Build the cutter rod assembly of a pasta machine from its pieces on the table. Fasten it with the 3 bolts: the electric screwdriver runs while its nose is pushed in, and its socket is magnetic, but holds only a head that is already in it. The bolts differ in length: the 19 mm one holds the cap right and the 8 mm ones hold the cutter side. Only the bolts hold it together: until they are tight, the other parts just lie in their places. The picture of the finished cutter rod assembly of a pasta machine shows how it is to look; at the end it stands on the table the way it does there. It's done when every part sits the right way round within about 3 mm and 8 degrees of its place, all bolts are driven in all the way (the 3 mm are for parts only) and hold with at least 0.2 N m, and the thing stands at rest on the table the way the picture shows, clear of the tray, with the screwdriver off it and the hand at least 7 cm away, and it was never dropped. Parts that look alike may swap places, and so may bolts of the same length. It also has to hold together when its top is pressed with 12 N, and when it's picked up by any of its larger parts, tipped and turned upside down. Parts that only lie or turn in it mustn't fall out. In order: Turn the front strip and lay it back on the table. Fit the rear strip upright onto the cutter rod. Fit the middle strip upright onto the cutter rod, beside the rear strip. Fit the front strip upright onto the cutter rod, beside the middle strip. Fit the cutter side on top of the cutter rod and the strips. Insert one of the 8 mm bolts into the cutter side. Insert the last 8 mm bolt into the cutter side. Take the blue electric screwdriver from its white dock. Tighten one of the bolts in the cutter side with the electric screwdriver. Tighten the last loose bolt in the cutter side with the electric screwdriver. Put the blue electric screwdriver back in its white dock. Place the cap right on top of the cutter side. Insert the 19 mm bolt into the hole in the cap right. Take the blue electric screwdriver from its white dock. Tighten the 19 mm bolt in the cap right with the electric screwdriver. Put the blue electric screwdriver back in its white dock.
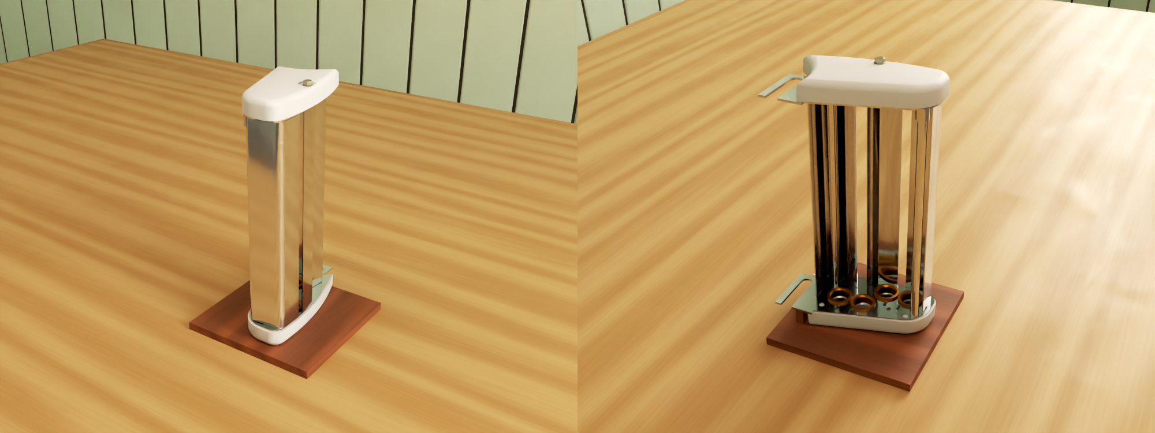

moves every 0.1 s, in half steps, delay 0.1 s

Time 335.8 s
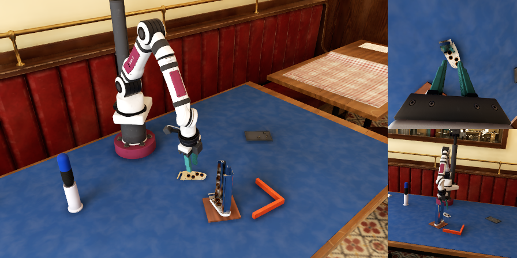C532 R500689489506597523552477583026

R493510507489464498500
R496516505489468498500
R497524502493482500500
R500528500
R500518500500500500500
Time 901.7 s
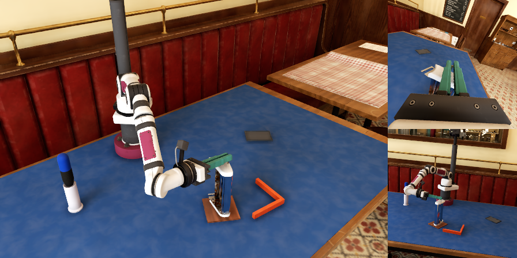C532 R527650453577513563564478427006

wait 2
R500502500
hold
R500504500
hold
R500502500
R500502500
R500504500
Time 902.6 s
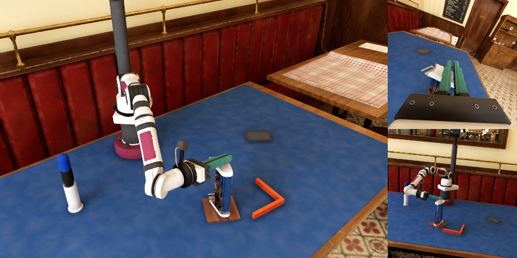C532 R527651453577513563564478427006

hold
R500502500
R500502500
hold
R500502500
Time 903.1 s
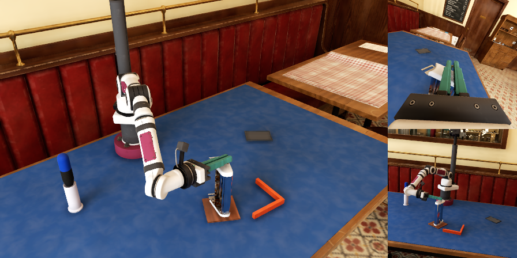C532 R527652453577513563564478427006

hold
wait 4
R500504500
R500506500
R500506500
hold
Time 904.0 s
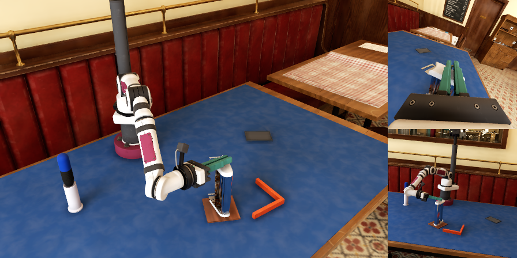C532 R527652453577513563564478427006

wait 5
R500502500
R500504500
R500504500
R500504500
hold
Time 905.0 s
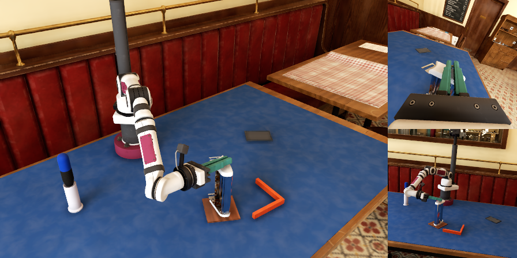C532 R527653453577513563564478427006

hold
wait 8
R500502500498502501514
R500502500498502501505
R500502500500500500500
hold
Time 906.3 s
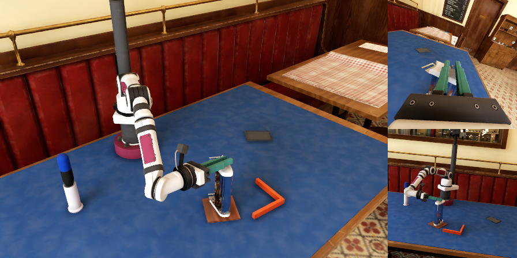C532 R527654453577513562564478426020

hold
hold
hold
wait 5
R497496499
R494490499
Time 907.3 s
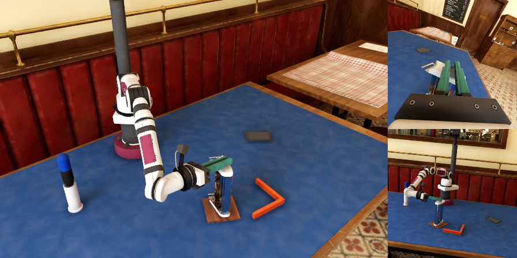C532 R527654453577513563564478426011

R494484499
R494482499
R494486499
R497494499
hold
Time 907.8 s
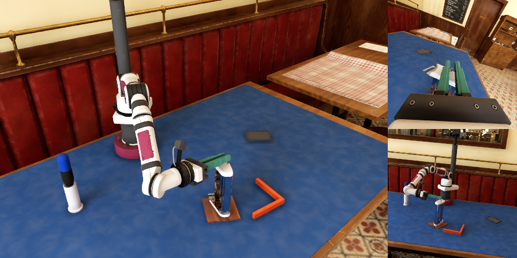C532 R526650453577513563564478426011

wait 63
R500498500
R494484494
R482472488500502500540
R455474475499506503540
R426486467498512504540
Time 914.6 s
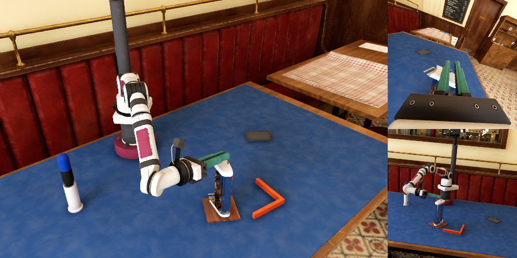C532 R524647452577513562563478426011

R408496465499516506540
R398502469501518504529
R396506473502516506500
R395506475502516506500
R397506482503516508500
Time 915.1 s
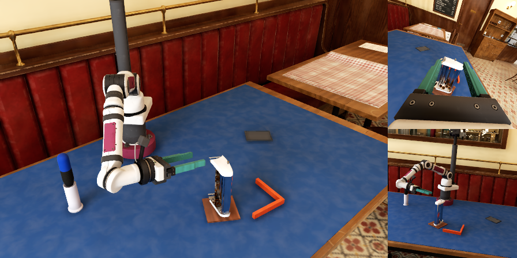C532 R501646444585516551553480418056

R399508485503516508500
R397512486504516509500
R396512484504516509500
R395514485504516509500
R395516483503518508500
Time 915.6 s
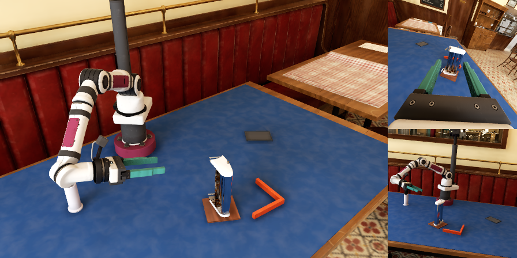C532 R475648439590521537541485410056

R398518479501520509500
R398520476502520511500
R396518473502520511500
R396516470499522510500
R395516471498524511500
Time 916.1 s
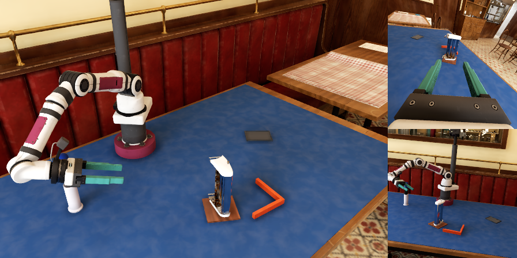C532 R448652434594528522525490404056

R395516475498526511500
R394514481499526510500
R393512486498526511500
R392510496498526511500
R393510505497528509500
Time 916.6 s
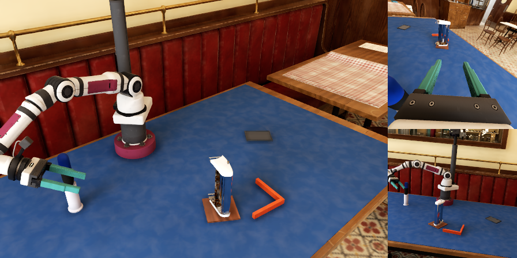C532 R421656428593536501505490401056

R397510515500526507500
R401510527503526508500
R409512548505524508500
R422512568506520506500
R446514586509514503500
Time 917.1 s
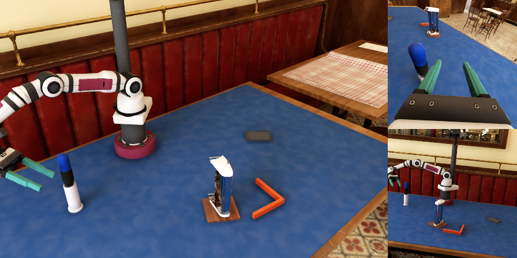C532 R395658434588543480483490402056

R470514596512510500500
R498514588512504497500
R517512570511500498500
R527512537
R527514509
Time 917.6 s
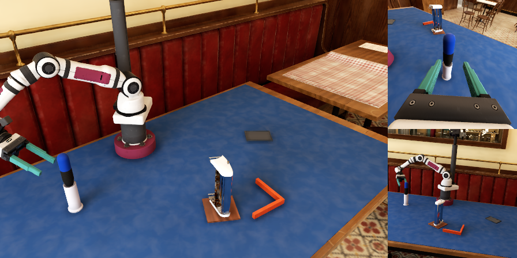C532 R389662455586544475474498404056

R518510498
R509504499502498499500
hold
R500500500
hold
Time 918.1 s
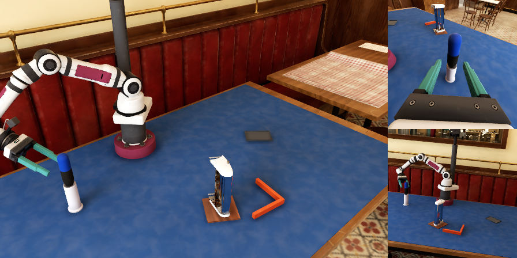C532 R393663456587544477475500403056

hold
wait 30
R509504496
R523510492
R534516490501500502500
R536518489
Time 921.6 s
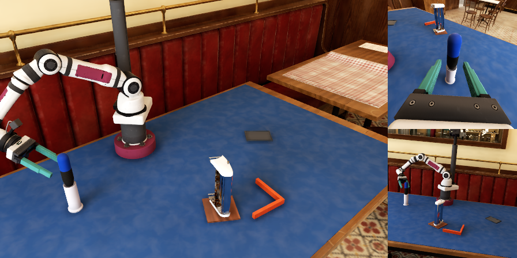C532 R396665455587544477475500403056

R532516491
R524512494
R518508495
R517508496
R517508496
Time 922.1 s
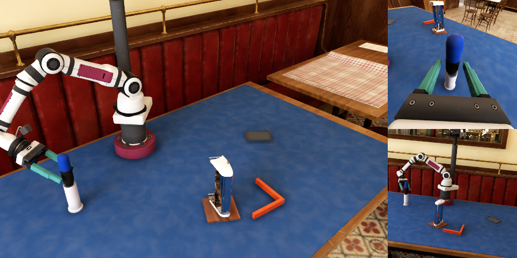C532 R403668453587545478475500403056

R518508495
R512506497
R505502497
hold
R500500500
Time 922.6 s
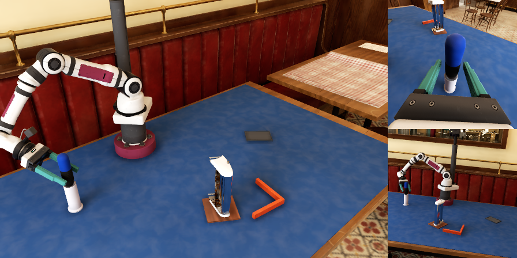C532 R406670452586545478475500403056

hold
R500500500500500500460
R500500500500500500460
R500500500500500500460
R500500500500500500460
R500500500500500500462
hold
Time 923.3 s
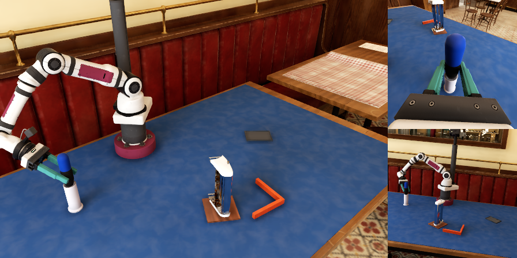C532 R406670452586545478475500403035

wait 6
R500498500
R500490500
R500476500
R500448500
R500424500
R500412500
R500410500
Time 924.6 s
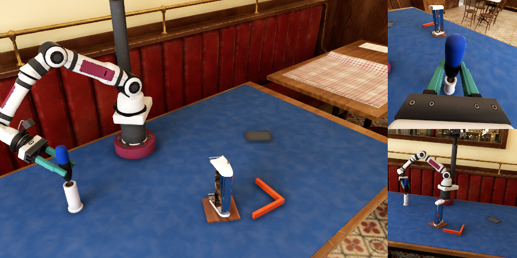C532 R406660452586546477474500403035

R500408500
R500414500
R500444500
R500476500
hold
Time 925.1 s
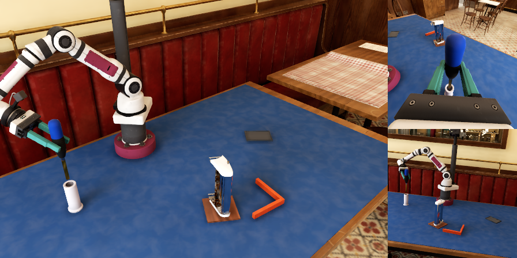C532 R406640452586546477475500403035

hold
hold
hold
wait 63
R503496498500498500500
R515488497
